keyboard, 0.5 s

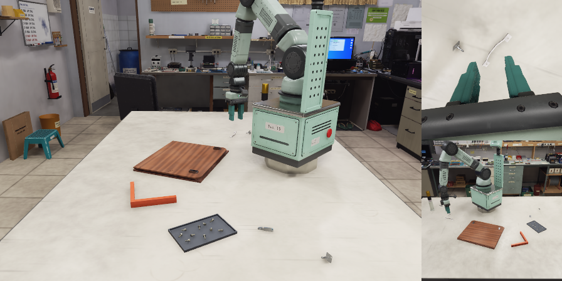R 123 398 1484, 0 100 0, -87 0 -50, 40. Camera 487, 0 33 94, 100 -1 0

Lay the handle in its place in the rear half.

> a1 f21 e19
